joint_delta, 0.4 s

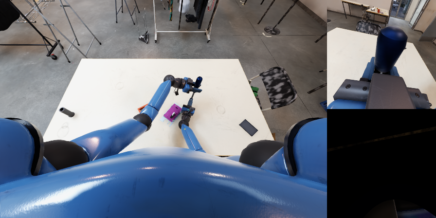R joints -15 -8 77 -116 -40 -57, 554 -222 67, 94 -34 -1, 34 94 0, 3. L joints -28 32 63 66 -66 -74, 564 -247 209, 0 -94 -34, -100 -1 1, 35. Torso joints 676. Base. Head 0 63. Camera 94 0 821, 45 0 -89, 0 -100 0

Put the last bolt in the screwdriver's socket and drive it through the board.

R500499501496499503501 L500501500499499500465 B500500500 E501500
